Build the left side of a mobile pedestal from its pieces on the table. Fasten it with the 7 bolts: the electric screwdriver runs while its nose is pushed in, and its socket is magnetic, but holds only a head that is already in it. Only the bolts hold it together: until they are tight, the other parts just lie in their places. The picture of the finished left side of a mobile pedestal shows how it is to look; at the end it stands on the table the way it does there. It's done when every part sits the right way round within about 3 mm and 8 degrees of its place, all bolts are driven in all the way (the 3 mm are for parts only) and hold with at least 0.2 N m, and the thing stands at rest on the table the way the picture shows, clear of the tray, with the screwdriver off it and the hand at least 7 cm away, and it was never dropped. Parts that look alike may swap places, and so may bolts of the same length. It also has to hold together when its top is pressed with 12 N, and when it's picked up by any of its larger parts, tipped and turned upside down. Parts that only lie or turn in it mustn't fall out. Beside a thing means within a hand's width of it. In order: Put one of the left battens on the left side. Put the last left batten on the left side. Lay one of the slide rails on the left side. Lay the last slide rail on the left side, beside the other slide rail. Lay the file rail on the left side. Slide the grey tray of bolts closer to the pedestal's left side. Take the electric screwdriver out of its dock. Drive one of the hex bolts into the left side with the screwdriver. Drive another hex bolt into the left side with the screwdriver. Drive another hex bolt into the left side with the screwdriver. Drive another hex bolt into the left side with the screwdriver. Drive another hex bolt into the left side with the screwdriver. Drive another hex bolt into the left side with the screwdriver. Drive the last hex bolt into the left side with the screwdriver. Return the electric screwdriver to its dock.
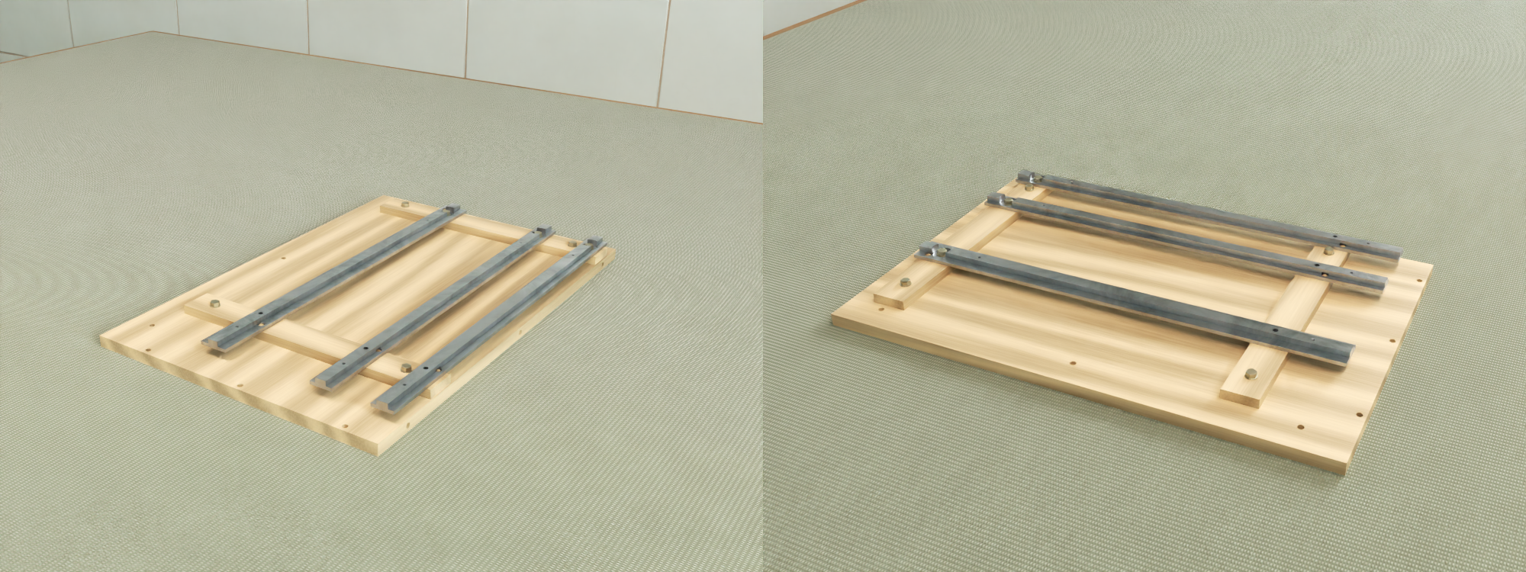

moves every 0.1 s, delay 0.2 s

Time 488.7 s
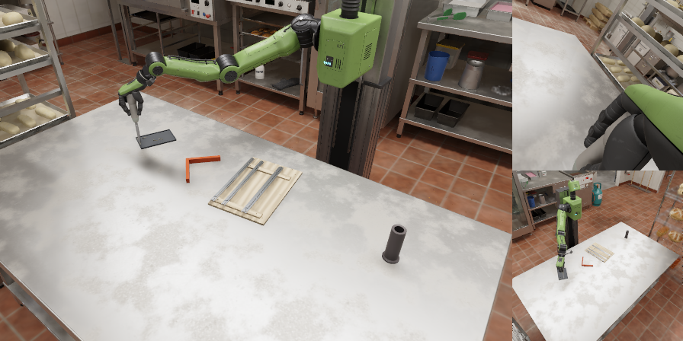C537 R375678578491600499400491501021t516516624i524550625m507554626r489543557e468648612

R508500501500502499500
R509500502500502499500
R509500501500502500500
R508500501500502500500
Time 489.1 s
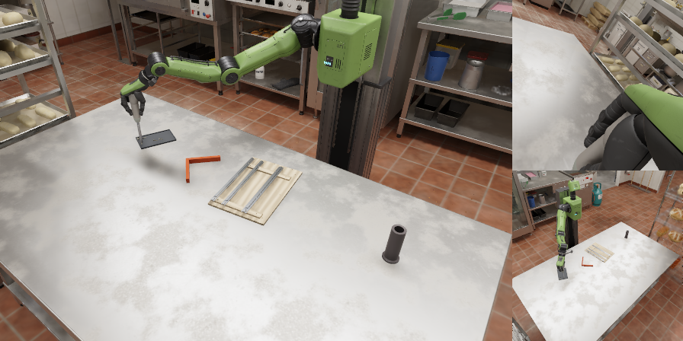C537 R377678579491600499400491503021t516516624i524550625m507554626r489543557e469651614

R507500501
R506500501500501499500
R505500501500501499500
R504499501
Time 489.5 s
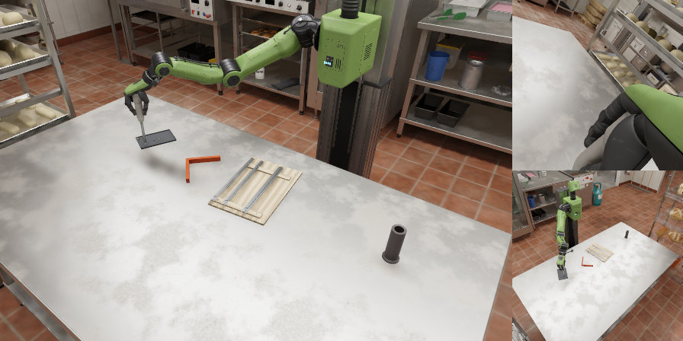C537 R380678579491600499401491506021t516516624i524550625m507554626r489543557e470654615

R503498500
R502496500500500500500
R500493500
R497490501
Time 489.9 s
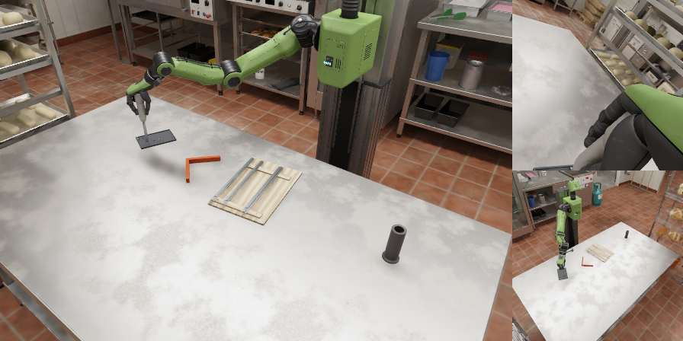C537 R382678579491600499401491507021t516516624i524550625m507554626r489543557e470655616

R494488501
R492488501500499500500
R493490501t499522496
hold
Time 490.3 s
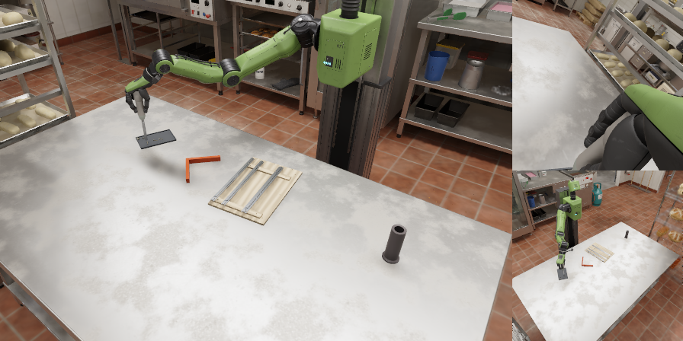C537 R380674580491600499401491507021t516516624i524550625m507554626r489543557e469652615

hold
hold
hold
R500499500
hold
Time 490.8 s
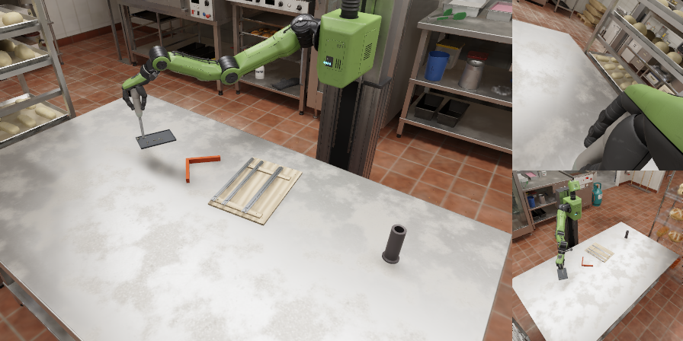C537 R378673580491600499401491506021t516516624i524550625m507554626r489543557e469650614

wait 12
R501501499
R502508496500499500500
R502513494
R501513496500499500500
R501508499
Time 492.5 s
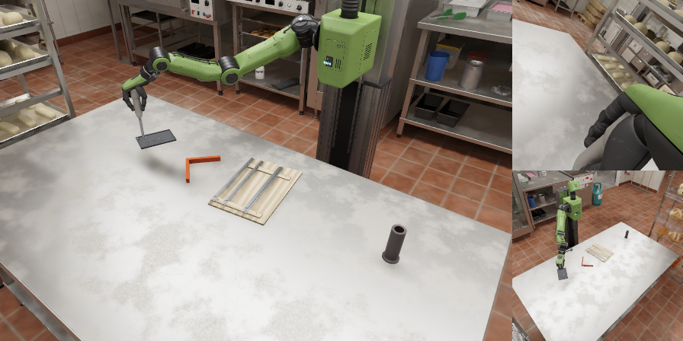C537 R379675579491600499400491505021t516516624i524550625m507554626r489543557e469652614

R504503501
R505500502500501500500
R506499502500502500500
R506499502
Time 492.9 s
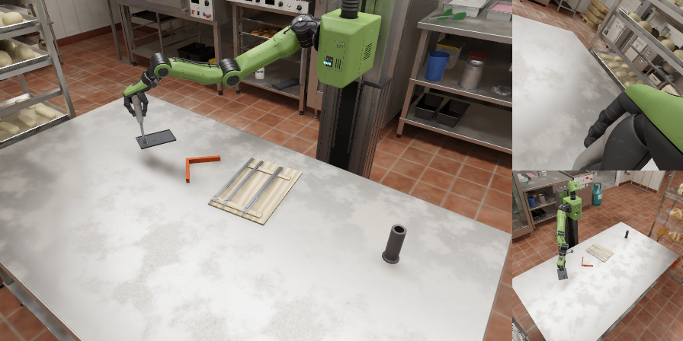C537 R380679579491600499401491505021t516516624i524550625m507554626r489543557e470654615

R506498502500501500500
R505499502500501500500
R505499501500501500500
R506499501500501500500
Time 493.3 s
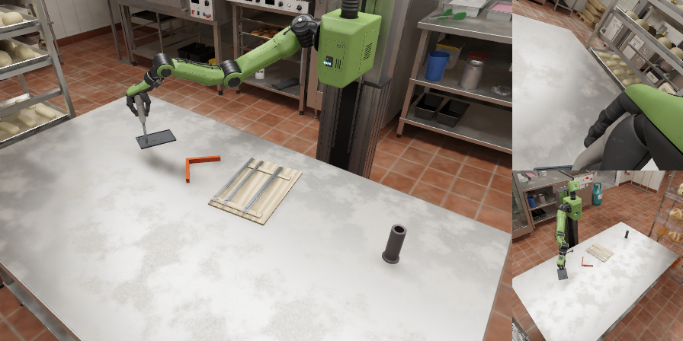C537 R382679579491600499401491507021t516516624i524550625m507554626r489543557e471656616

R507499500
R506498499
R505498499
R503496499500501500500
